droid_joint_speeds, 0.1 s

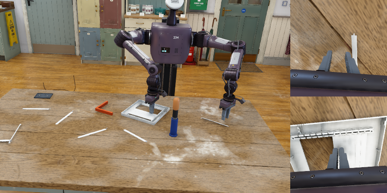R joints 101 21 -126 90 -58 10 -85, 503 -111 30, 0 0 -100, 90 -45 0, 3. L joints 92 48 -112 73 -70 7 -18, 547 352 37, -1 0 -100, 71 -71 0, 32. Torso joints 675. Base. Camera 2073 -123 862, -91 -2 -42, -4 100 4

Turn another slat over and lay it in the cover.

[0.00, 0.00, 0.00, 0.00, 0.00, 0.00, 0.00, 0.94, -0.21, -0.18, 0.12, -0.26, 0.04, -0.04, 0.65, 0.71, 0.000, 0.000, 0.000, 0.00]
